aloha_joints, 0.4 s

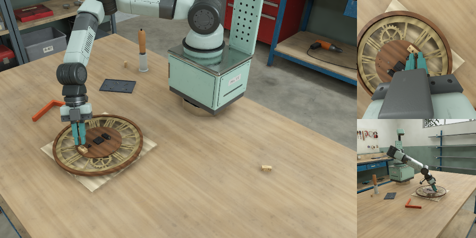R joints 56 80 60 97 -70 35 -28, 534 -100 58, 26 36 -90, 81 -59 0, 10. Camera 889 698 791, -57 -54 -62, -70 71 2
[0.985, 1.403, 1.040, 1.695, -1.214, 0.603, -0.484, 0.11]

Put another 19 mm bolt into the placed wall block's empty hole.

[1.020, 1.327, 1.063, 1.745, -1.172, 0.743, -0.543, 0.19]
